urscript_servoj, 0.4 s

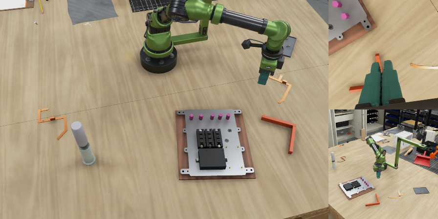R joints 0 43 65 80 -68 95 -23, 376 299 188, 1 2 -100, -85 53 0, 7. Camera 1047 -240 1033, -59 15 -79, 24 97 0
servoj([0.0085, 0.7570, 1.1345, 1.3904, -1.1822, 1.6586, -0.3960])
rq_move(237)

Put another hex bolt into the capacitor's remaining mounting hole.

servoj([0.0550, 0.7410, 1.0528, 1.3844, -1.1405, 1.5800, 0.1671])
rq_move(254)
